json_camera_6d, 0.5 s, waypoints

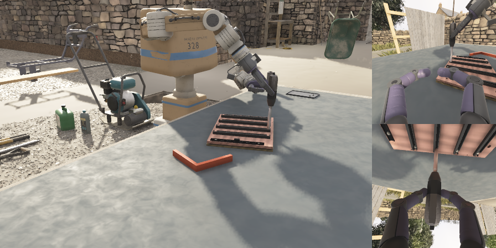R 291 -115 1159, 64 76 8, 22 -29 93, 22, tips 0 -20 146, 0 19 144. L 338 -140 1407, 23 32 -92, -97 7 -22, 12, tips 0 15 130, 0 -14 130. Base. Camera 1196, 0 -95 -33
{"right": {"position": [0.291, -0.115, 1.159], "rotation": [-0.734, 0.583, 0.349, 0.217, -0.286, 0.933], "gripper": 0.022, "thumb": [0.000, -0.020, 0.146], "index": [0.000, 0.019, 0.144]}, "left": {"position": [0.338, -0.140, 1.407], "rotation": [0.002, -0.945, -0.327, -0.974, 0.073, -0.215], "gripper": 0.012, "thumb": [0.000, 0.015, 0.130], "index": [0.000, -0.014, 0.130]}, "base": [0.000, 0.000, 0.000]}

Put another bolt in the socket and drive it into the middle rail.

{"right": {"position": [0.290, -0.109, 1.162], "rotation": [-0.740, 0.576, 0.349, 0.217, -0.287, 0.933], "gripper": 0.007, "thumb": [0.000, 0.013, 0.129], "index": [0.000, -0.025, 0.116]}, "left": {"position": [0.338, -0.140, 1.407], "rotation": [0.002, -0.945, -0.327, -0.974, 0.073, -0.215], "gripper": 0.012, "thumb": [0.000, 0.015, 0.130], "index": [0.000, -0.014, 0.130]}, "base": [0.000, 0.000, 0.000]}
